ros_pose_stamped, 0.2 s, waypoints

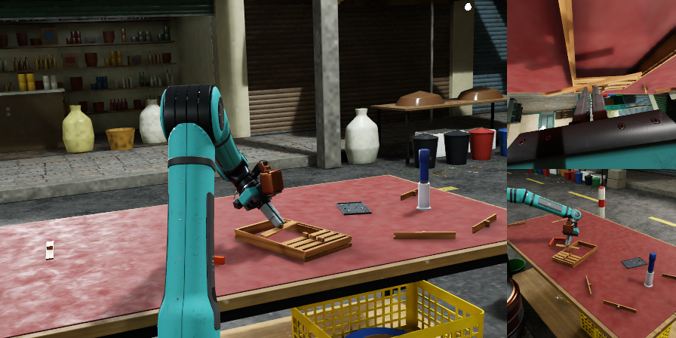R 510 -499 79, -66 -28 -69, 43 -90 -4, 7. Base. Camera -815 353 532, 85 -50 -19, -51 -86 -5
pose: {position: {x: 0.5099, y: -0.4994, z: 0.0788}, orientation: {x: 0.896, y: 0.210, z: -0.385, w: 0.067}}
gripper: {position: 0.0066}
base: {forward: 0.0000, left: 0.0000, turn_left: 0.000}

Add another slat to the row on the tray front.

pose: {position: {x: 0.5078, y: -0.5481, z: 0.0735}, orientation: {x: 0.887, y: 0.095, z: -0.450, w: 0.024}}
gripper: {position: 0.0000}
base: {forward: 0.0000, left: 0.0001, turn_left: 0.000}
